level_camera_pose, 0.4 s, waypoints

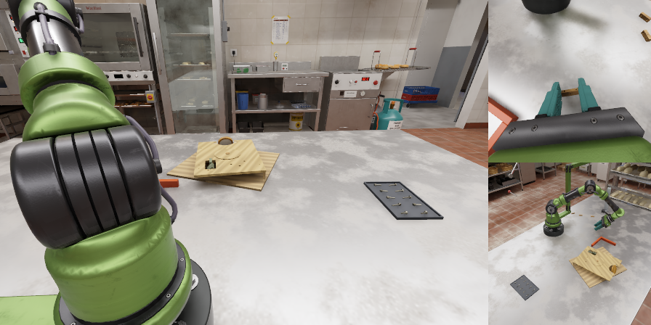R -371 280 422, 37 69 -62, -78 -13 -61, 34. Camera 314, -1 43 90, 100 1 0
R407570355537569438422487439034

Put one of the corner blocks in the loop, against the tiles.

R407571355544547424414499449031
